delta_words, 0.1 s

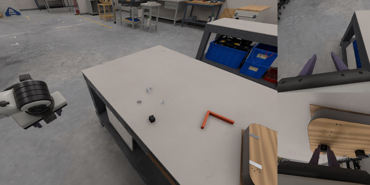R 606 469 222, -59 71 39, -55 0 -83, 26. L -366 408 309, -45 82 36, 62 0 78, 64. Base. Camera 555, 0 65 76, 100 0 0

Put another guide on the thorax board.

R left 1 down 2 away 1 open 11 L right 0 B500500500
